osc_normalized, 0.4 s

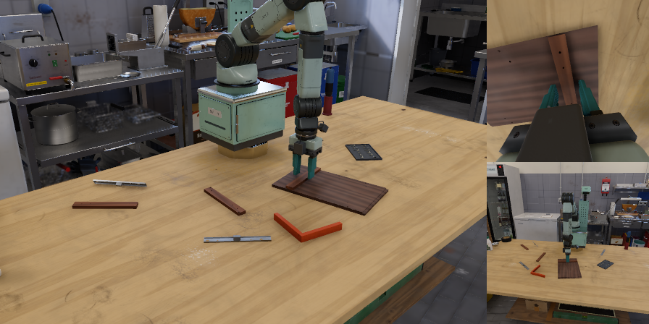R 341 -36 33, 0 0 -100, -98 -22 -1, 42. Camera 1220 -1065 647, -69 60 -40, 66 75 0

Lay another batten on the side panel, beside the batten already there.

[-0.009, -0.416, 0.211, -0.120, -0.101, -0.155, -0.27]
